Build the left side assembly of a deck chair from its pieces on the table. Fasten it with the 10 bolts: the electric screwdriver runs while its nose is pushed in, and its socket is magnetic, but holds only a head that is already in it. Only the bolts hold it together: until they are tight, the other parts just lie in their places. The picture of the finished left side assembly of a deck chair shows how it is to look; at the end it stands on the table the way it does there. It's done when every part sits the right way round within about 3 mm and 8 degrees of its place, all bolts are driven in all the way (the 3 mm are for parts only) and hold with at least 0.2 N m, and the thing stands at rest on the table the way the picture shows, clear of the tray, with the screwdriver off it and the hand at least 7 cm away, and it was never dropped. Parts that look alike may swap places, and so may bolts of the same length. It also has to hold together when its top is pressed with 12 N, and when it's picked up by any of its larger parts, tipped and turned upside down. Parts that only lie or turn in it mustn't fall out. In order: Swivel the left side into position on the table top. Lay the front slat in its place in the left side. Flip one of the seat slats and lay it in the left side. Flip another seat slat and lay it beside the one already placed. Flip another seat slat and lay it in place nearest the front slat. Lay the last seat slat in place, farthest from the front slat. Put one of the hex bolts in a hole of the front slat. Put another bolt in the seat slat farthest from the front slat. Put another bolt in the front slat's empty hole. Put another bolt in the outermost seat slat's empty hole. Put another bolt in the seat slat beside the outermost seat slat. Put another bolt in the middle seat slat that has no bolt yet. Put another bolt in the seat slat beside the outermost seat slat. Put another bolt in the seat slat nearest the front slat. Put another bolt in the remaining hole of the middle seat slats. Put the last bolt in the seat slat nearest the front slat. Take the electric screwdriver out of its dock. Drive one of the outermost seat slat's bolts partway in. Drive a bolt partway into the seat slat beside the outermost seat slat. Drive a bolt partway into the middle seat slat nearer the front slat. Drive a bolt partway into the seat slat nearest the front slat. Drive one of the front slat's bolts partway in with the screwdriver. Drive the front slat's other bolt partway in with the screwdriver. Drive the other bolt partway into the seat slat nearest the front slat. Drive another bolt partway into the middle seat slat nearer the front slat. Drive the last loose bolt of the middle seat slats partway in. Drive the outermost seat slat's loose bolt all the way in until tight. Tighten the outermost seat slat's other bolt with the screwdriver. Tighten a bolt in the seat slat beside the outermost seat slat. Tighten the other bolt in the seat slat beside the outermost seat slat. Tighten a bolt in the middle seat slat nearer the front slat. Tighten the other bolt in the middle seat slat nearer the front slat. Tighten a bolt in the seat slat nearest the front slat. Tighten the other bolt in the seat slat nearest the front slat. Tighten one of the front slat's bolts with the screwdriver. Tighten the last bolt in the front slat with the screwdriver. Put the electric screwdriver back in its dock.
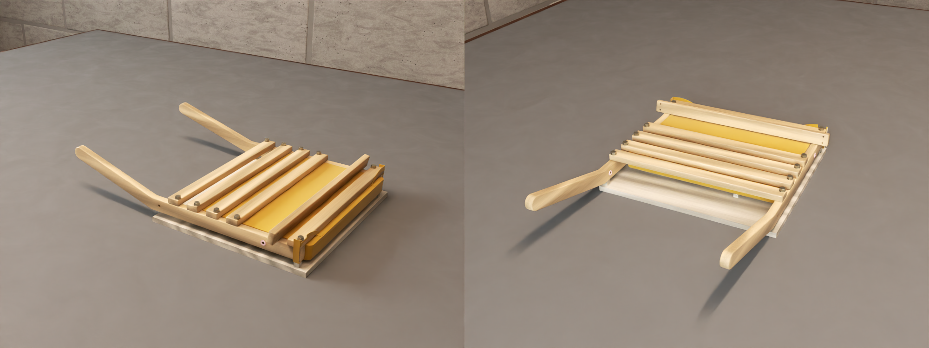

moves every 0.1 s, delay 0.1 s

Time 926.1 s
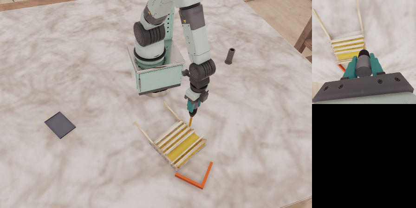C552 R542702401499600501574499568036e516577440

hold
hold
hold
hold
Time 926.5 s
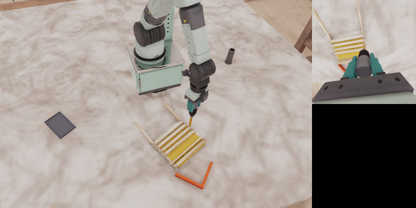C552 R542702401499600501574499568036e516577440

hold
hold
hold
hold
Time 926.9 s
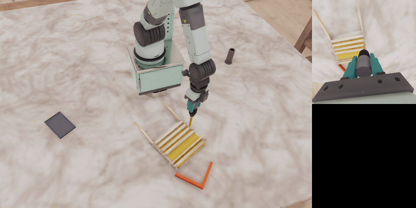C552 R542702401499600501574499568036e516577440

R500502501
R500504503
R500505503
R501504502
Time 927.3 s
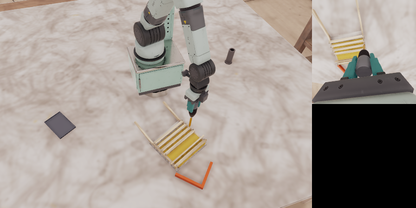C552 R542703401499600502574499568036e516577439

R500503502
R500502501
R500502500
R500502500
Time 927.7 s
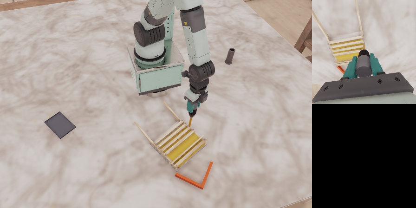C552 R542705402499600502574499568036e517578438

hold
R499503500
R499504500
R499504501
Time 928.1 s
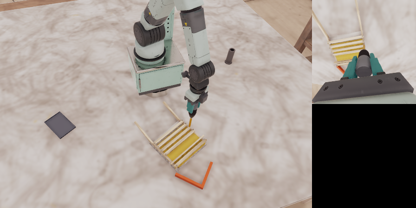C552 R542705402500600501573499568036e517578438

R499504501
R499503501
R500499501
R500498501
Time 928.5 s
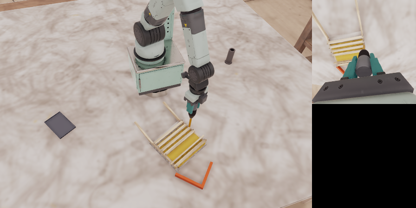C552 R542706402500600501574499568036e517579437

R500499501
hold
hold
hold
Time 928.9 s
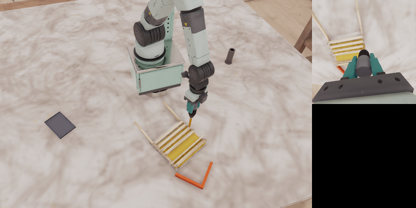C552 R542706402499600501574500568036e517578438

R500499500
hold
hold
hold
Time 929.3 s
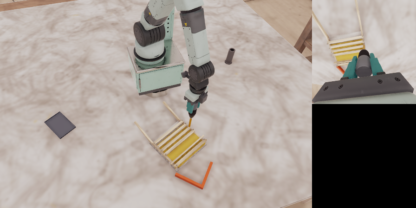C552 R542706402499600501574500568036e517578438

hold
hold
R500501500
R500505500
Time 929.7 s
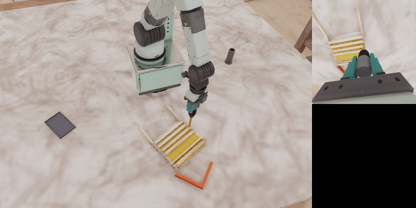C552 R542706402499600501574500568036e517578438

R500506501
hold
R500501500
R500497500
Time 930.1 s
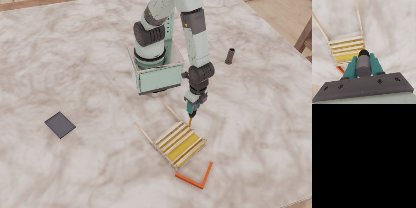C552 R542706402499600501573500568036e518579438

R500496501
hold
R500501500
R500505500
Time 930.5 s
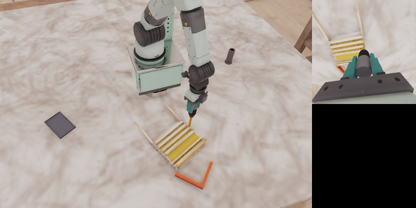C552 R542706402499600501573500568036e517578438

R500506501
hold
R500500501
R500496500
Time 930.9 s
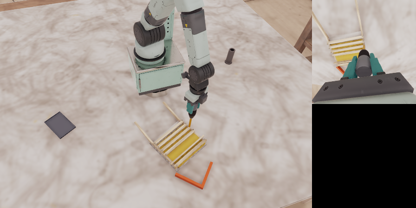C552 R542706402499600501573500568036e518579438

R500496500
hold
R501500500
R501505500
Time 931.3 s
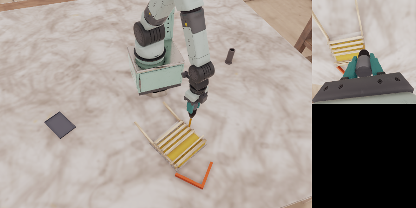C552 R542706402499600501574500568036e517578438

R501506500
hold
R500500500
R500496500
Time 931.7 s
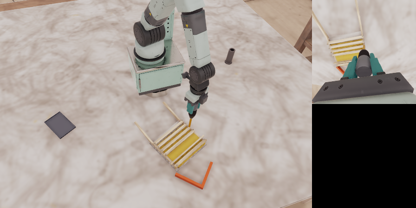C552 R542707402499600501573500568036e518579437

R500495501
hold
hold
R500498500
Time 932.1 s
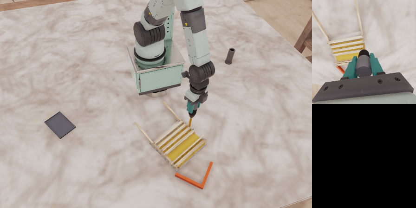C552 R542706402499600501573500568036e517578438

hold
hold
hold
hold
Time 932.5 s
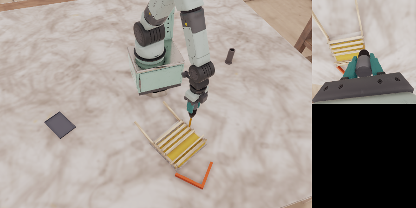C552 R542705402499600501574500568036e517578438

hold
hold
hold
R500502500
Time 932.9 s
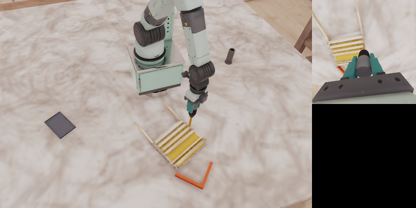C552 R542705402499600501574500568036e517578438

R500506500
R500505501
hold
R500500501
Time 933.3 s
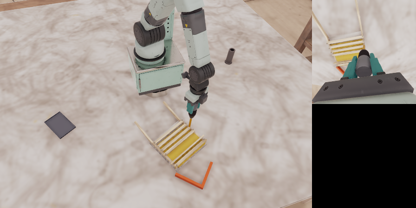C552 R542707402499600501574500568036e518579437

R500496500
hold
hold
R500502501
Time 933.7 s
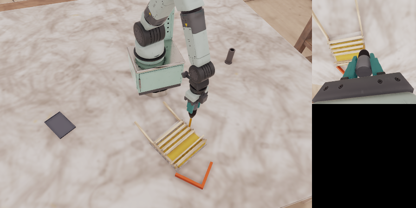C552 R542706402499600501574500568036e517579438

R500506502
hold
hold
R500500501
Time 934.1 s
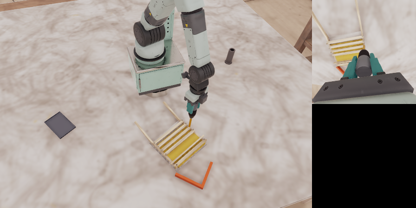C552 R542707402499600501573500568036e518579438

R499497500
R499497500
R500499500
R500502500
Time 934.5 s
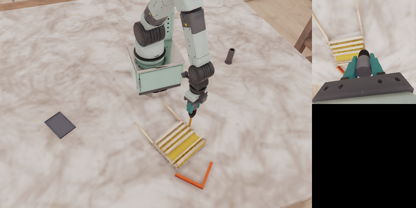C552 R542706402500600501574500568036e517578438

R500506501
R500506501
hold
R500500500
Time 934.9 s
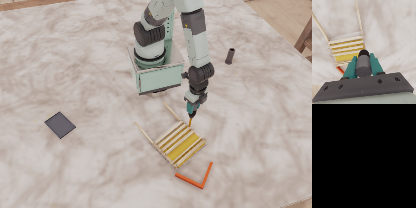C552 R542707402499600501573500568036e518579437

R499497500
R499497500
hold
R500502500
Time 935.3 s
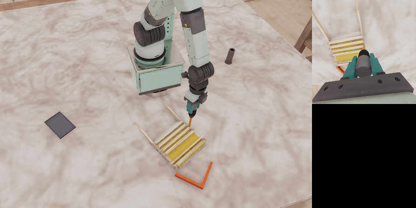C552 R542706402500600501574499568036e517579438

R500506500
R500506500
hold
R500499501
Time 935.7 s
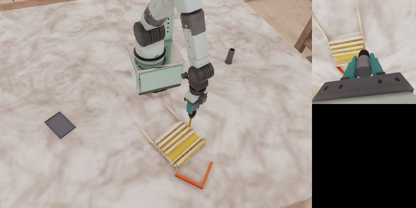C552 R542707402499600501574499568036e518579437

R500496501
R500497501
hold
R501502500
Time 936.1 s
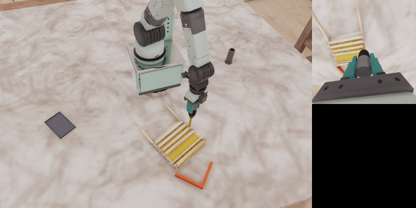C552 R542706402499600501574500568036e517579438

R501506500
R500506500
hold
R500500500
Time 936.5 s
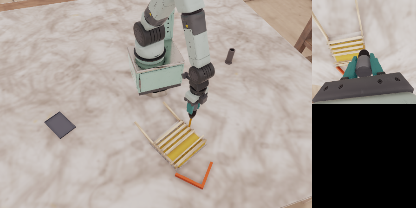C552 R542707402499600501573500568036e518579437

R500496500
hold
hold
hold
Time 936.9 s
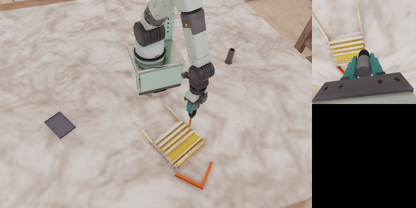C552 R542706402499600501574500568036e518579437

hold
hold
hold
hold
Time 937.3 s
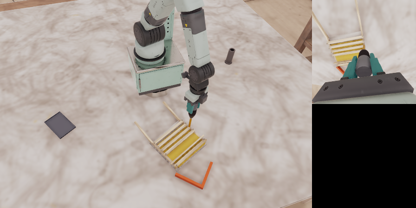C552 R542706402499600501574500568036e518579437

hold
hold
hold
hold
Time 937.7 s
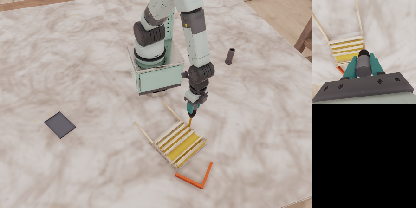C552 R542706402499600501574500568036e518579438

R500499500
hold
hold
R500501500
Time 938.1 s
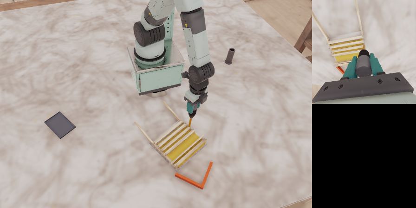C552 R542706402499600501574500568036e518579438

R500504500
R500506501
R500505501
R500502501
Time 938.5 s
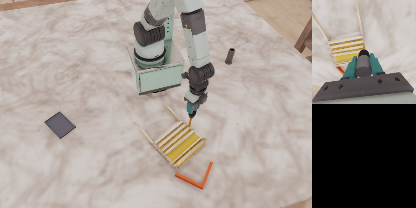C552 R542707402499600501573500568036e518579437

R500498500
R500497500
R500498500
R500500501
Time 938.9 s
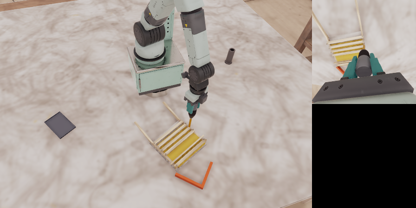C552 R542706402499600501573500568036e518579437

R500504501
R501507501
hold
R500501500
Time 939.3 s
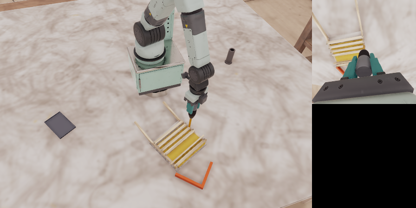C552 R542707402499600501573500568036e518579437

R500498500
R500496500
hold
R500500500
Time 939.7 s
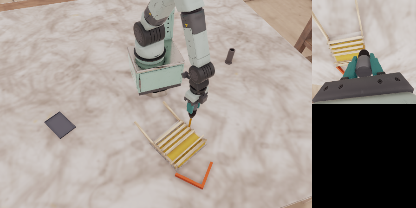C552 R542706402499600501573500568036e518579437

R500505501
R500507501
hold
R500502500
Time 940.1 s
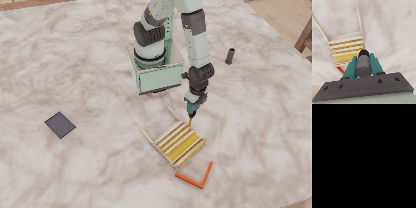C552 R542708402499600501573500568036e518579437

R500498500
R500496500
hold
hold
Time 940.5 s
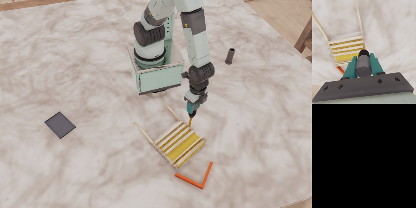C552 R542707402499600501573500568036e518579437

hold
hold
hold
hold
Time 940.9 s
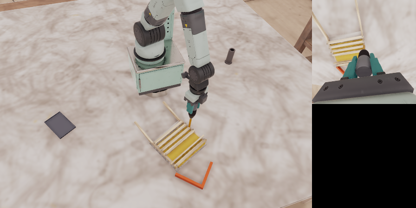C552 R542707402499600501574500568036e518579437

hold
hold
hold
hold
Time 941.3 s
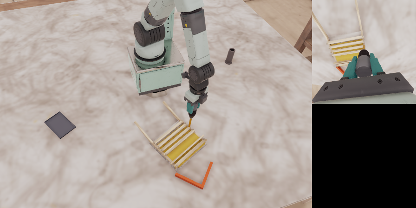C552 R542707402499600501574500568036e518579437

hold
hold
hold
hold
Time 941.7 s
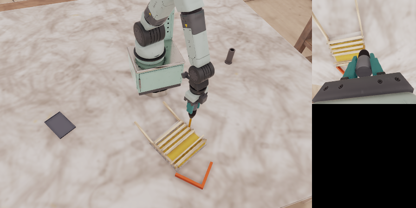C552 R542707402499600501574500568036e518579437

hold
hold
hold
hold
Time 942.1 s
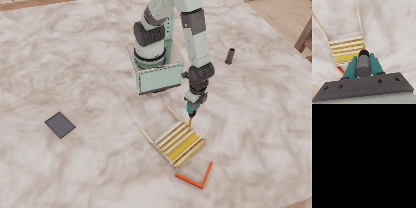C552 R542707402499600501574500568036e518579437

hold
hold
hold
hold
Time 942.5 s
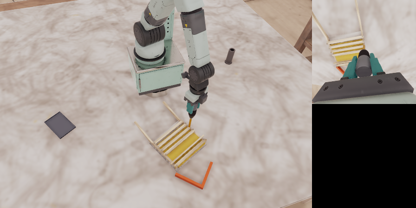C552 R542707402499600501574500568036e518579437

hold
hold
hold
hold
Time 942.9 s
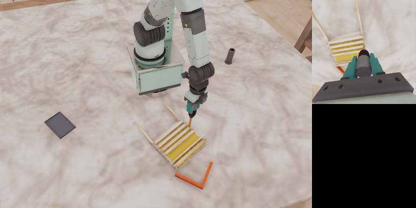C552 R542707402499600501574500568036e518579437

hold
hold
hold
hold
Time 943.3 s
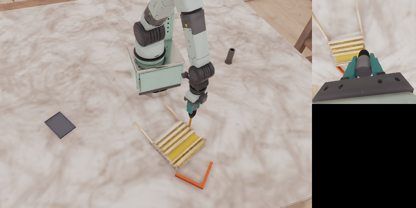C552 R542707402499600501574500568036e518579437

hold
hold
hold
hold
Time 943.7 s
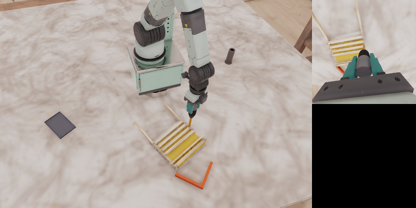C552 R542707402499600501574500568036e518579437

hold
hold
hold
hold
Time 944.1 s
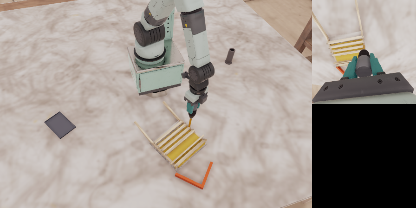C552 R542707402499600501574500568036e518579437

hold
hold
hold
hold
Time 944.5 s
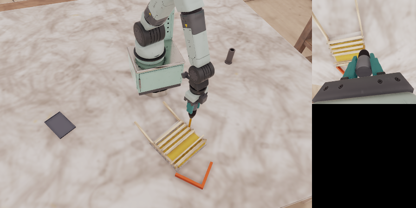C552 R542707402499600501574500568036e518579437

hold
hold
hold
hold
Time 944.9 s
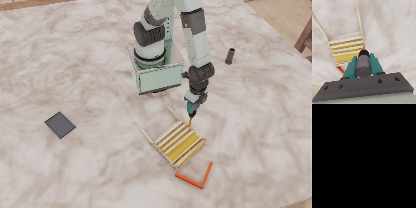C552 R542707402499600501574500568036e518579437

hold
hold
hold
hold
